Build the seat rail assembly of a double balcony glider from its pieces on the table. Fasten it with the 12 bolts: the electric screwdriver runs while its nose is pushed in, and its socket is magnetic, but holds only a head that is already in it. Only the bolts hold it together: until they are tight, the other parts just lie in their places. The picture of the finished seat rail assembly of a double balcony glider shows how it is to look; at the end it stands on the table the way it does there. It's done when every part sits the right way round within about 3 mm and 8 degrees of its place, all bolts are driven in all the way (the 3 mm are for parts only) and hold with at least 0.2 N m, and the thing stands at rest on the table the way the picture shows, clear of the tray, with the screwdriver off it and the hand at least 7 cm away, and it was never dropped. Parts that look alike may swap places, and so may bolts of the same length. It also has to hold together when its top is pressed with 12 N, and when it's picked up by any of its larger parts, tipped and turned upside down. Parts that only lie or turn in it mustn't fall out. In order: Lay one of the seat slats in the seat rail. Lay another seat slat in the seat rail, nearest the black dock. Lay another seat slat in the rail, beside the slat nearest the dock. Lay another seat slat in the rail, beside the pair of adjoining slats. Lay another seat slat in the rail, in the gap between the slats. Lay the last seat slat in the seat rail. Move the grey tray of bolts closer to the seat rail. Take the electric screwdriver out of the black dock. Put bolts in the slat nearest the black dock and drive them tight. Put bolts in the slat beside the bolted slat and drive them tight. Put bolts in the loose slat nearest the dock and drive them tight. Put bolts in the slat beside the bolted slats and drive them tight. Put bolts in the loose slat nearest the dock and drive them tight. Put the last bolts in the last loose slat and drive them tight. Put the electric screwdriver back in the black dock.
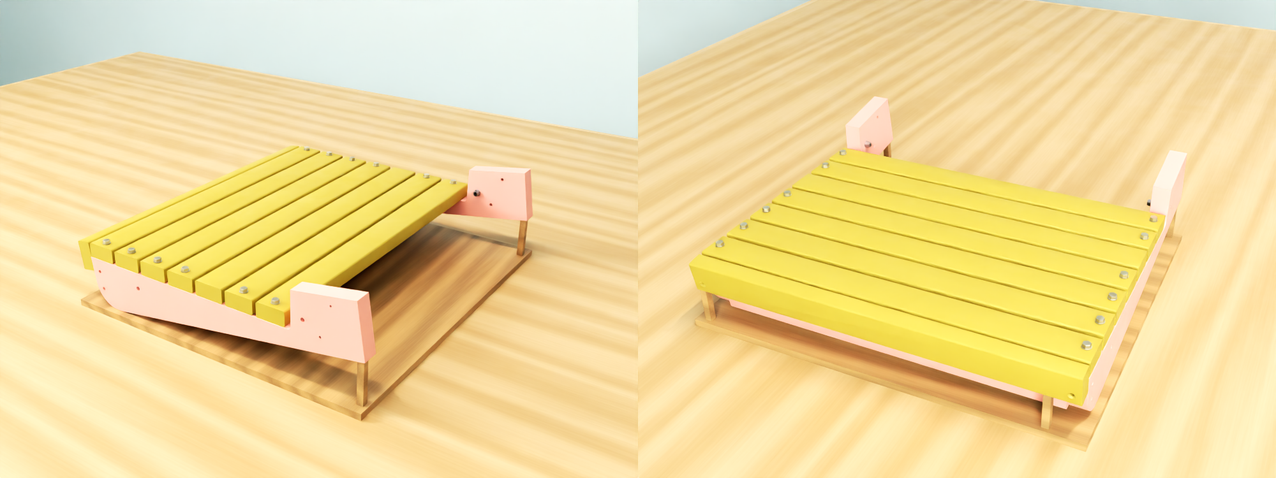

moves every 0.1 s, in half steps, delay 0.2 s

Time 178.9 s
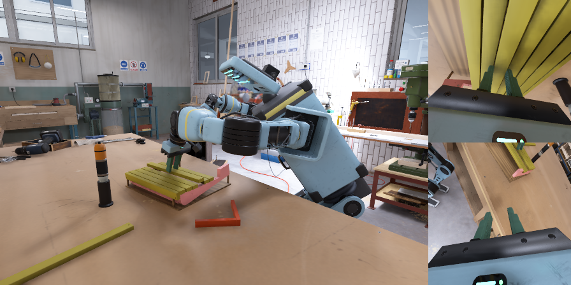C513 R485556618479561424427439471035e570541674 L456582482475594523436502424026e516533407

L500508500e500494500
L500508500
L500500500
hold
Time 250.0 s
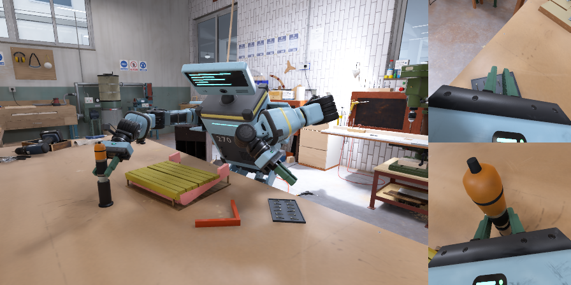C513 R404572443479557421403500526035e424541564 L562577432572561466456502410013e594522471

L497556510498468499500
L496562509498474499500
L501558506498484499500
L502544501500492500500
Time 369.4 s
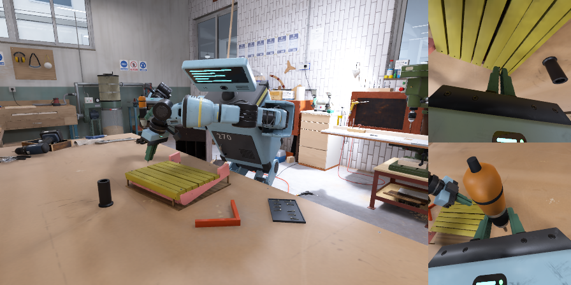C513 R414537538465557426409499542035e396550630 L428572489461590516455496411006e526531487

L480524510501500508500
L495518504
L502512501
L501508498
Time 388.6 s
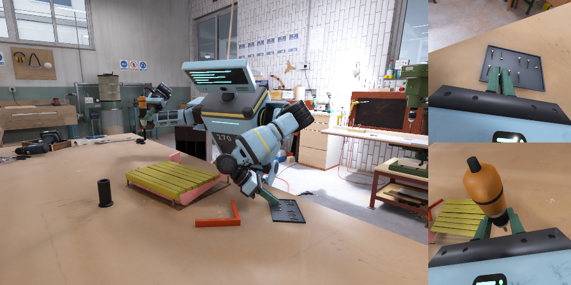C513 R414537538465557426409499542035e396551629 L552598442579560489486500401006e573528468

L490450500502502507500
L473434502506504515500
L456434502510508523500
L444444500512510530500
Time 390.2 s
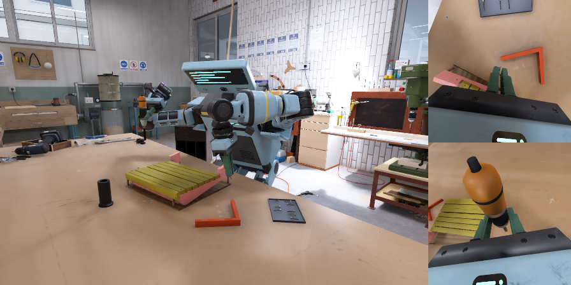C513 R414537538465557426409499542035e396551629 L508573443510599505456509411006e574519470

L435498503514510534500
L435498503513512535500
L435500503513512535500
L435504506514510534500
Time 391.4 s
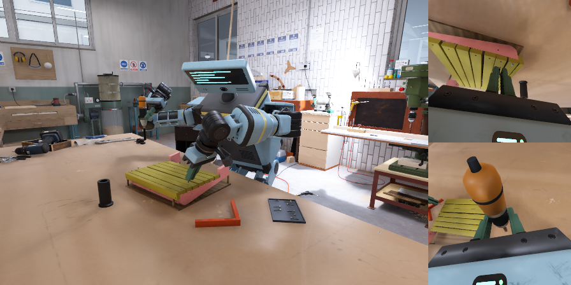C513 R414537538465557426409499542035e396551629 L477578445459586531438499421006e565535468

L500508500
L501504498
L500504500
L500504500
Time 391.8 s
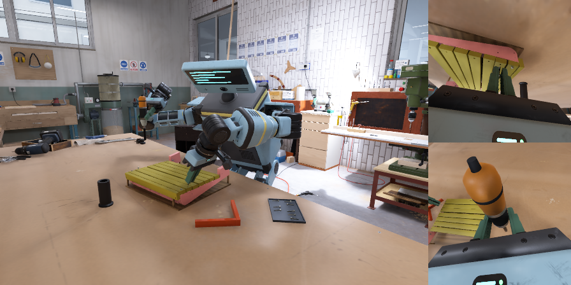C513 R414537538465557426409499542035e396551629 L477579445459586531438499421006e565536468

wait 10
L500500500
hold
hold
hold
hold
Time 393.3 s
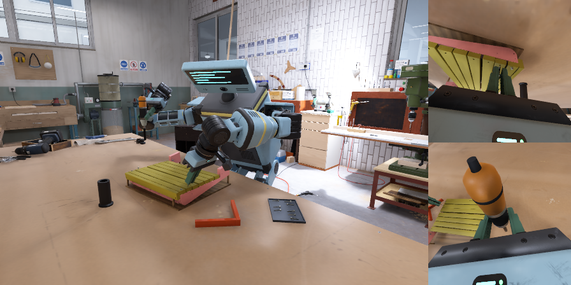C513 R414537538465557426409499542035e396551629 L477580445459586531438499421006e565536468

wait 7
L499502502
L498504503
L498504503
L500504500
L500504500
L500504500
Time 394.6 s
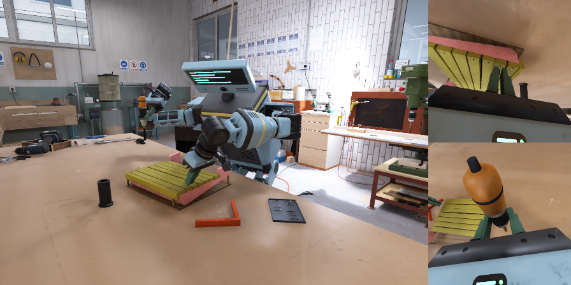C513 R414537538465557426409499542035e396551629 L477581445459586531438499421006e565536468

L499504502
hold
L500504503
L502504501
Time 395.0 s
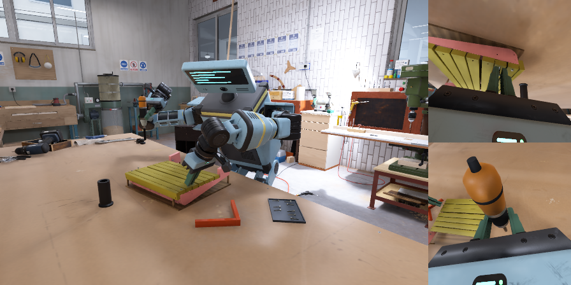C513 R414537538465557426409499542035e396551629 L476581445459586531438499421006e565537468

L500506500
L498506499
L500506500
L501506498
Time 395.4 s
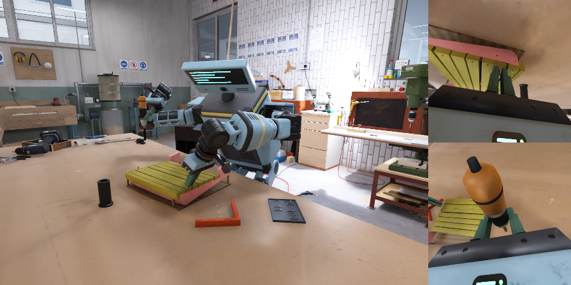C513 R414537538465557426409499542035e396551629 L476583445459586531438499421006e565537468

L501508498
L500506500
hold
hold
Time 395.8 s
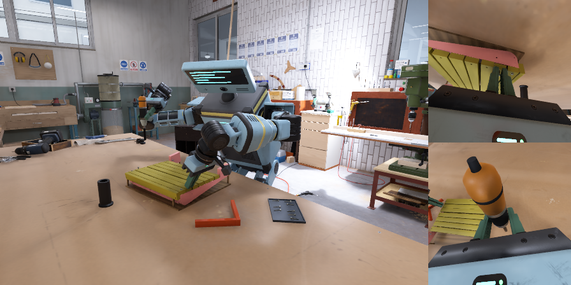C513 R414537538465557426409499542035e396551629 L476584445459586531438499421006e565538468

hold
hold
hold
hold
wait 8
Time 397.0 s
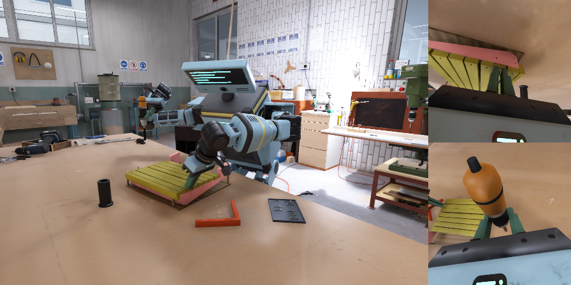C513 R414537538465557426409499542035e396551629 L476584445459586531438499421006e565538468

hold
hold
hold
L500500500500500500514
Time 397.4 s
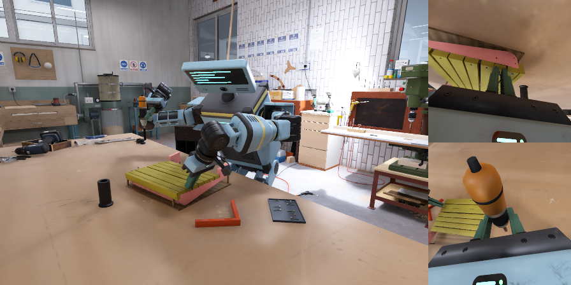C513 R414537538465557426409499542035e396551629 L476584445459586531438499421006e565538468

L500500500500500500505
hold
hold
hold
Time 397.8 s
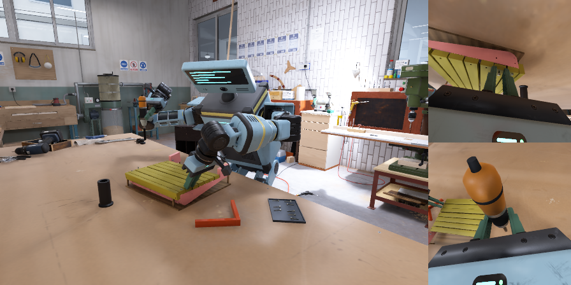C513 R414537538465557426409499542035e396551629 L476584445459586531438499421011e565538468

hold
hold
hold
hold
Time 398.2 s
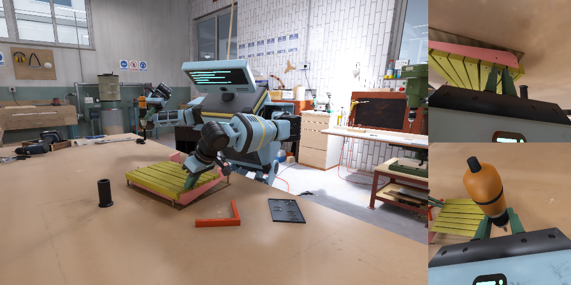C513 R414537538465557426409499542035e396551629 L476584445459586531438499421011e565538468

hold
hold
hold
hold
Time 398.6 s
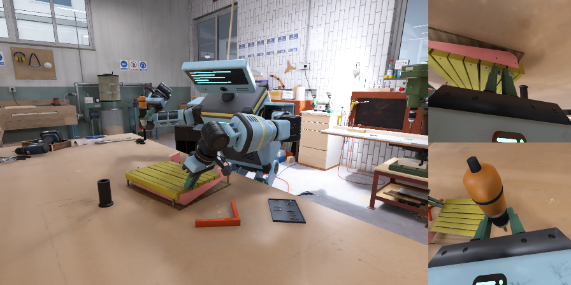C513 R414537538465557426409499542035e396551629 L476584445459586531438499421011e565538468

hold
hold
hold
hold
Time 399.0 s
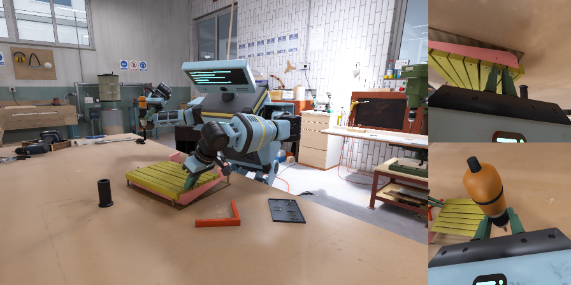C513 R414537538465557426409499542035e396551629 L476584445459586531438499421011e565538468

hold
hold
hold
hold
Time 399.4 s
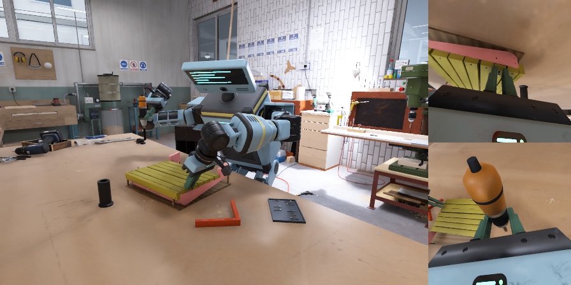C513 R414537538465557426409499542035e396551629 L476584445459586531438499421011e565538468

hold
hold
hold
hold
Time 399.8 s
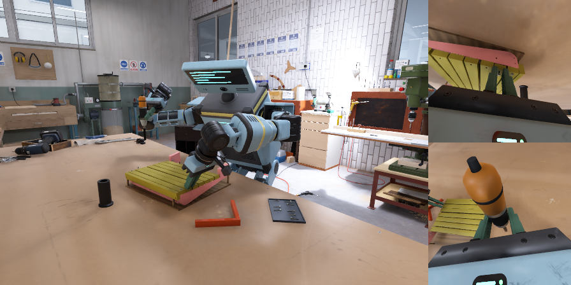C513 R414537538465557426409499542035e396551629 L476584445459586531438499421011e565538468

hold
hold
hold
hold
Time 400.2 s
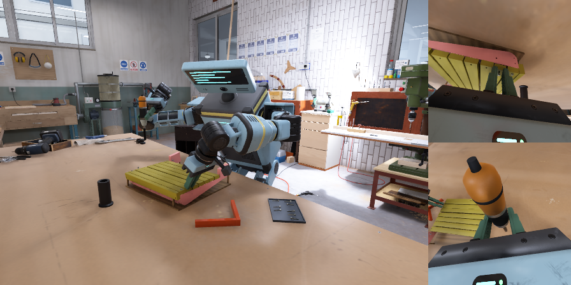C513 R414537538465557426409499542035e396551629 L476584445459586531438499421011e565538468

hold
hold
hold
hold
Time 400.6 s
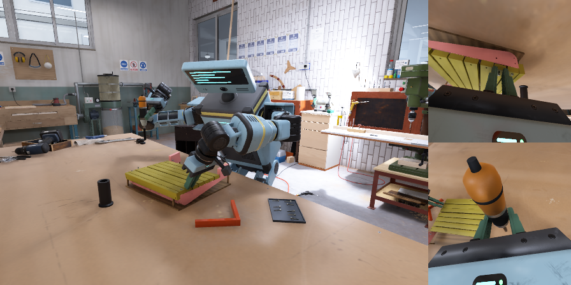C513 R414537538465557426409499542035e396551629 L476584445459586531438499421011e565538468

R501496496 L502492501
R503492482500502500500 L503476502
R506490462500506500500 L513464500496498495505
R510490435499508502500 L531460496494496485500
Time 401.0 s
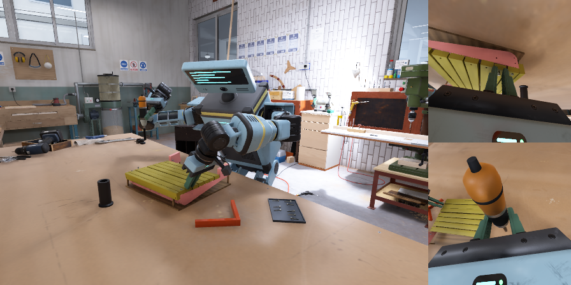C513 R414536538465557426409499542035e396551626 L476583445459586531438499421011e565537468

R512494416499510502500 L548466494491492476500
R512502406497512500500 L560476493489490469497e520454503
R511508403497512500500 L566484496487490467500
R514512403499512502500 L569486492488490466500
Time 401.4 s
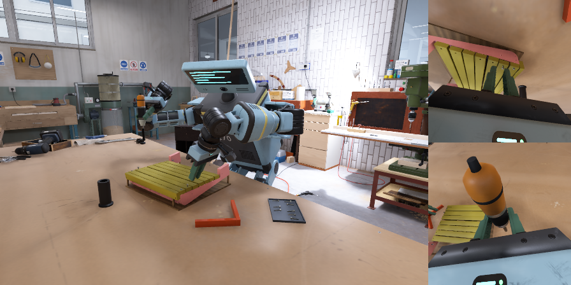C513 R416535522460557428412499548035e398550607 L484575445470592525442503419016e569529468

R516516407499512502500 L569492492488490466500
R515524411497512500500e527480438 L568492497487490465500
R511534423497512500500 L570494498487490465500
R505544441497508500500 L571496496487490465500
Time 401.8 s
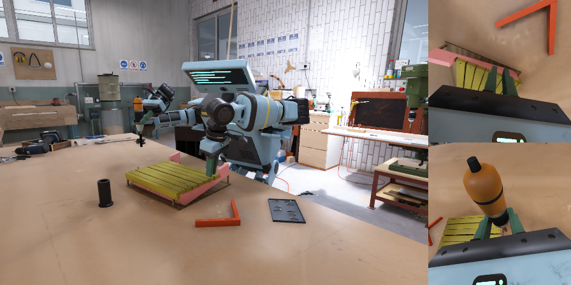C513 R419539501454557432417500556035e405548589 L499573443492599514450508414013e573522469

R502550458500504500500 L570500494487490465500
R500542477500502500500 L569500492487490465500
R500528493 L570504494487490465500
R501516498 L569506495487488465500
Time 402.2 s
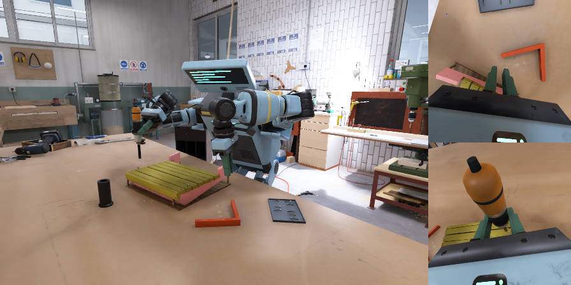C513 R420549489450557435421500561035e409551583 L514572442518598504460511409013e576518470

R503508500 L568506497487488465500
R503506500 L566508496487490465500
R502506501 L565508497487490467500
R500506500 L565510497487490467500
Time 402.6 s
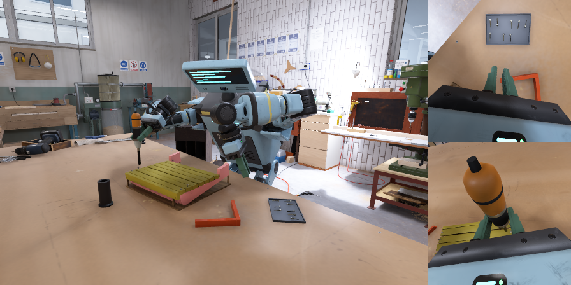C513 R420552489450556435421500561035e409553584 L529573441543590497471511405013e578517470

R500504500e497496500 L566514496487490465500e502500501
R502504501 L567520498487490465500
R500504503 L568524500487488465500
L570530498488488466500e500510497
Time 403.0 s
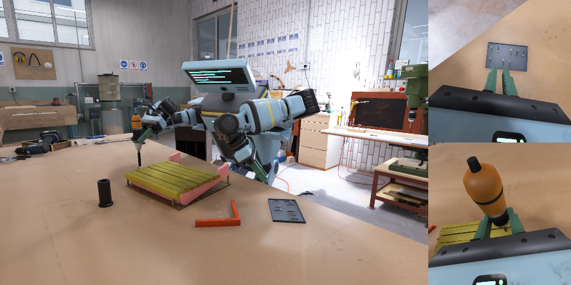C513 R420554489450556435421500561035e408553584 L544576440565576493481508402013e579517470

L567542498487490467500
L557552498489492471500
L544556498491494478500
L523550500495496486500
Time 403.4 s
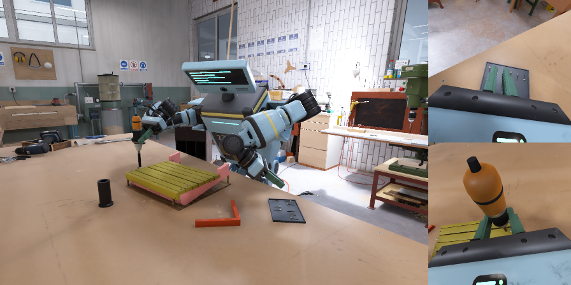C513 R420555489450556434421500561035e408553584 L558584440582557493490502401013e579522469

L506534502
L502516501
hold
L500500500
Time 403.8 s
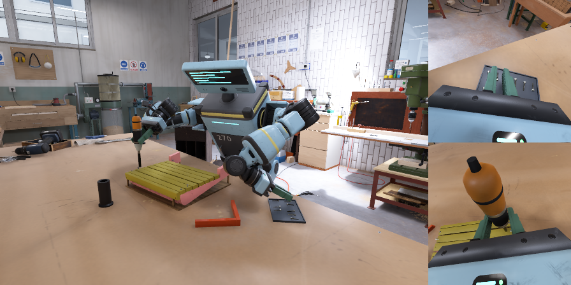C513 R420555489450557435421500561035e408553584 L562593440587549494493500400013e577527468

hold
hold
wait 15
R496498505
R490498510
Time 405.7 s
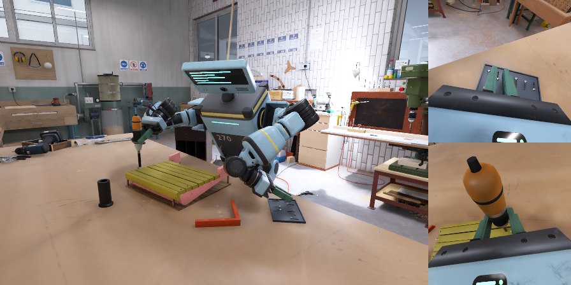C513 R420555489450557435421500561035e408553584 L562594440586550493492500400013e577527468

R486498512
R490498510
R495500506
R498502503
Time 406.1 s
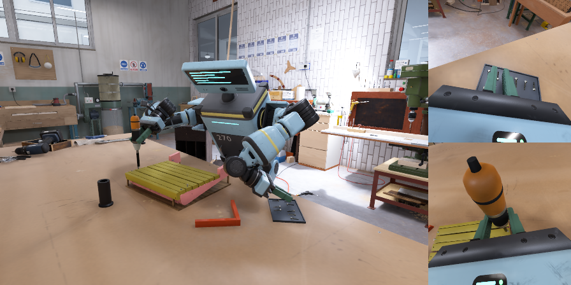C513 R418555491450557434421500561035e407554587 L562593440586550493492500400013e577527468

R498502503
R499504502
hold
hold
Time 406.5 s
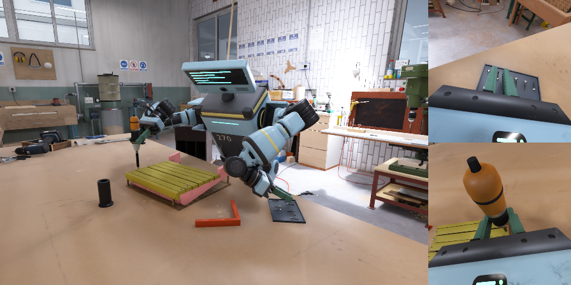C513 R417556492450556434421500561035e406554588 L562594440586550493492500400013e577527468

hold
hold
hold
hold
hold
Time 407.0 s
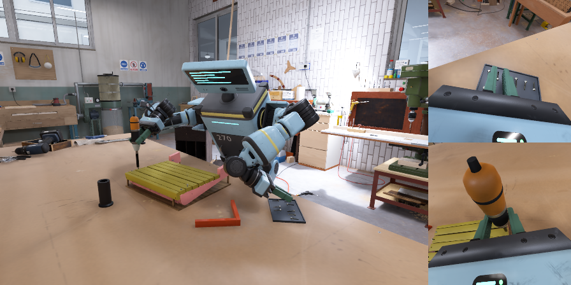C513 R417556492450556434421500561035e406554588 L562593440586550493492500400013e577527468

hold
hold
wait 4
R500502500
R501504498
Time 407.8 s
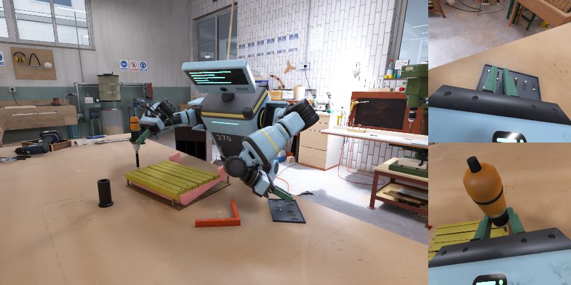C513 R417556492450556435421500561035e406554588 L563593440586550493492500400013e577527468

R501506498
R501510498
hold
hold
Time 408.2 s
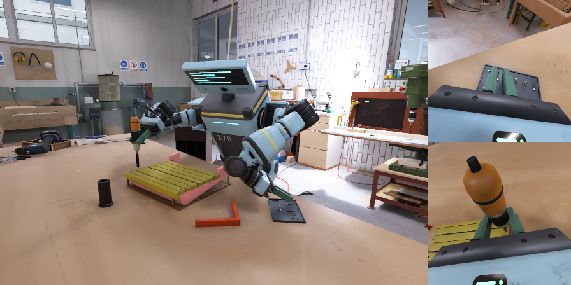C513 R418556492449556434421500561035e407555587 L563593440586550493492500400013e577527468

R500504500 L500500500
hold
R500502500
R498500499
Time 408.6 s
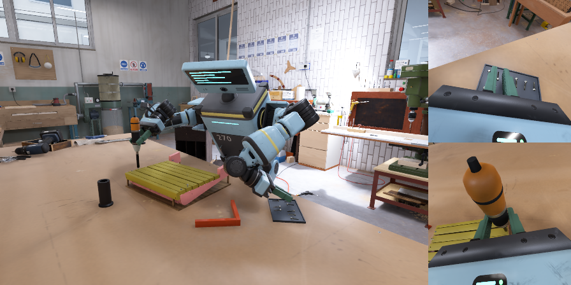C513 R418556492449556434421500561035e407555588 L563593440586550493492500400013e577527468

hold
hold
hold
hold
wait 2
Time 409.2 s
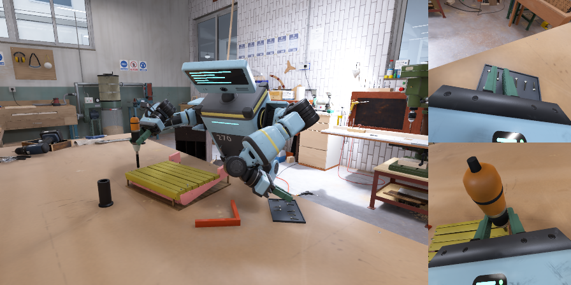C513 R418556492450556435421500561035e407555587 L563593440586550493492500400013e577527468

hold
hold
hold
hold
hold
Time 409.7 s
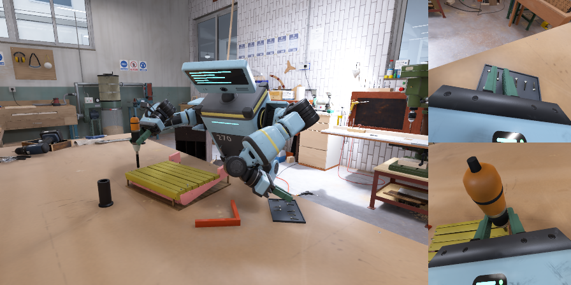C513 R418556492450556435421500561035e407555587 L563593440586550493492500400013e577527468

hold
hold
hold
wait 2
R498500496
